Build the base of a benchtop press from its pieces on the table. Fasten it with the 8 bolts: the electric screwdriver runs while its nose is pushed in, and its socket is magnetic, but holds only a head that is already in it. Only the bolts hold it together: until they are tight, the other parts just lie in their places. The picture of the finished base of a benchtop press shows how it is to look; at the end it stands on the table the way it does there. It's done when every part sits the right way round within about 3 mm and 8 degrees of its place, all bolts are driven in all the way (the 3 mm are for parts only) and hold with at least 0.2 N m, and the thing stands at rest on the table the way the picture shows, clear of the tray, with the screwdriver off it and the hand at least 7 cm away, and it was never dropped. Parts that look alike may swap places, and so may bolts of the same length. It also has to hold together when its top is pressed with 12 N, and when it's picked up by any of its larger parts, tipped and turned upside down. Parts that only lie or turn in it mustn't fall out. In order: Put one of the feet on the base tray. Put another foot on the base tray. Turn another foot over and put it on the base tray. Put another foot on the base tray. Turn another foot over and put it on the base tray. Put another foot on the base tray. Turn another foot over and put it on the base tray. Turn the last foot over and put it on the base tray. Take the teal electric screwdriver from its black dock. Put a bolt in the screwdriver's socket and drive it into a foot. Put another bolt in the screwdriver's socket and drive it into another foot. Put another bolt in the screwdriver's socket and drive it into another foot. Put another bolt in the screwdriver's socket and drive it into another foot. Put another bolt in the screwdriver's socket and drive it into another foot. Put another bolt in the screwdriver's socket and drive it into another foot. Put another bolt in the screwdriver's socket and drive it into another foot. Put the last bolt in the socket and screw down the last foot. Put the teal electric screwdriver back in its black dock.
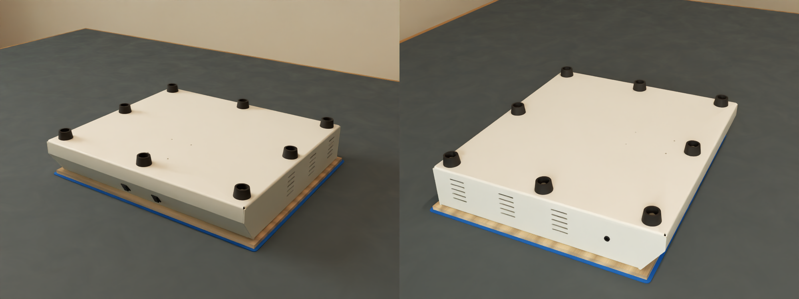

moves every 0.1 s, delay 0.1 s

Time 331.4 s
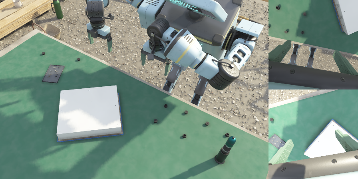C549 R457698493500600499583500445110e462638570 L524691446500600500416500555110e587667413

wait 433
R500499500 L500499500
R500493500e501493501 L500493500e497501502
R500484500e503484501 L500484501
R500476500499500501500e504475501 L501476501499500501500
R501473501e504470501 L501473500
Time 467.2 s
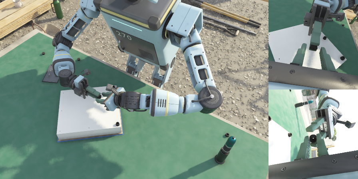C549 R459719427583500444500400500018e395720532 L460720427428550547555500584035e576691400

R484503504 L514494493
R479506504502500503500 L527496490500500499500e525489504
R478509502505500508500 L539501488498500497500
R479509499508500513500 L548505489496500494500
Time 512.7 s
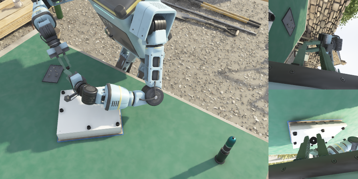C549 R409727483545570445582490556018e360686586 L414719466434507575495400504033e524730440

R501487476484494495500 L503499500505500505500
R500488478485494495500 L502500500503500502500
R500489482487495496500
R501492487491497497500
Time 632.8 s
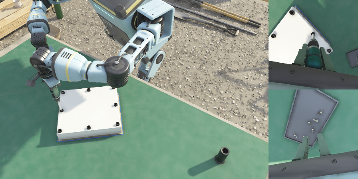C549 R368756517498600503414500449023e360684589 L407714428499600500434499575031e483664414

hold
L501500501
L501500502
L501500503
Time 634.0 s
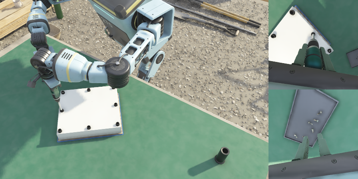C549 R368756517498600503414500449023e360684589 L407715428499600500434499575031e484665414

hold
L501500500
L502500501
hold
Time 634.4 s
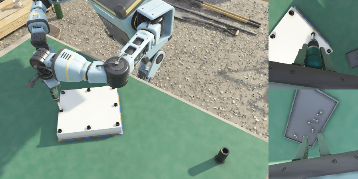C549 R368756517498600503414500449023e360684589 L407715428499600500434499575031e484665414

hold
hold
Le496539507
hold
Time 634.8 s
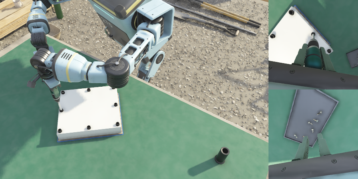C549 R368756517498600503414500449023e360684589 L407715428499600500434499575031e484665414

L501502499
L500501499
L500500499
L500500498
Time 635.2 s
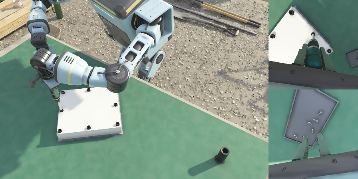C549 R368756517498600503414500449023e360684589 L407715428499600500434499575031e483675416

L500499500
L500500502
L499500503
L498501502
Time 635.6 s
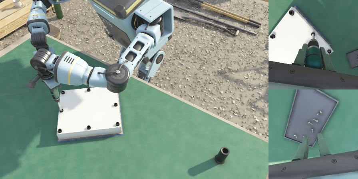C549 R368756517498600503414500449023e360684589 L407716428499600500434499575031e483675416

L500500500
L502501499
L503501499
L503500500
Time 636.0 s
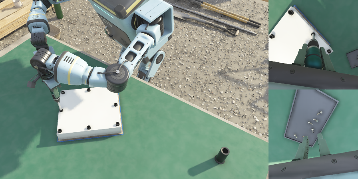C549 R368756517498600503414500449023e360684589 L407716428498600501434498575031e483676416

L501500500
L498500499
L498500498
L499500498
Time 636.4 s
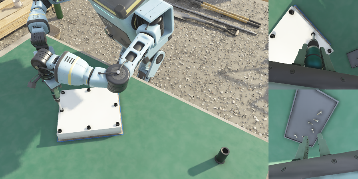C549 R368756517498600503414500449023e360684589 L407716428499600501434499575031e483676416

L500499500
L500499501
hold
hold
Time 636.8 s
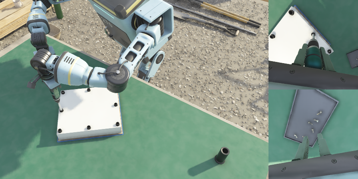C549 R368756517498600503414500449023e360684589 L407716428499600500434499575031e483676416

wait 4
L500500501
L500502501
L500504500
L500505500
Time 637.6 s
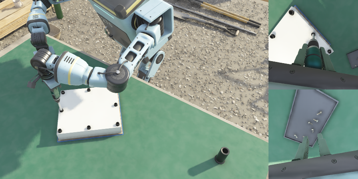C549 R368756517498600503414500449023e360684589 L407716428499600500434499575031e483676416

hold
hold
hold
Le500506501
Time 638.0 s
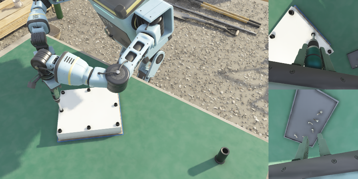C549 R368756517498600503414500449023e360684589 L407716428499600500434499575031e483676416

L500505500
hold
hold
L500505500
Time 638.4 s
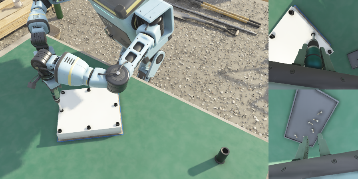C549 R368756517498600503414500449023e360684589 L407717428499600500434499575031e482677416

hold
hold
hold
L500505500
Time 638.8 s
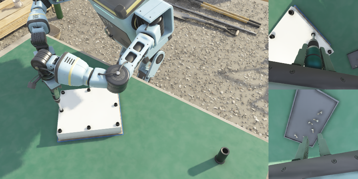C549 R368756517498600503414500449023e360684589 L407717428499600500434499575031e482677416

hold
L500505500
hold
L500506500
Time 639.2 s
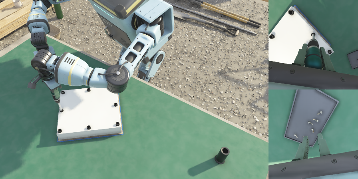C549 R368756517498600503414500449023e360684589 L407717428499600500434499575031e482677416

hold
hold
hold
hold
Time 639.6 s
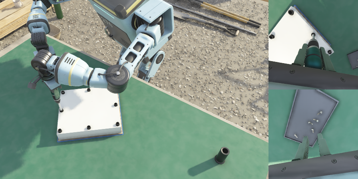C549 R368756517498600503414500449023e360684589 L407717428499600500434499575031e483677416

hold
L500506500
hold
hold
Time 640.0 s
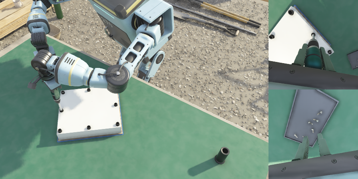C549 R368756517498600503414500449023e360684589 L407717428499600500434499575031e483678416

hold
hold
hold
L500506500
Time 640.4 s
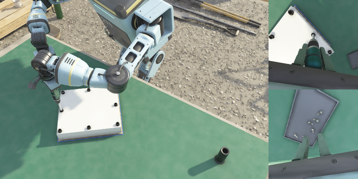C549 R368756517498600503414500449023e360684589 L407718428499600500434499575031e483678416

hold
hold
hold
hold
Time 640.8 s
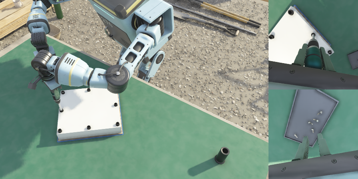C549 R368756517498600503414500449023e360684589 L407718428499600500434499575031e483678416

L500506500
hold
hold
hold
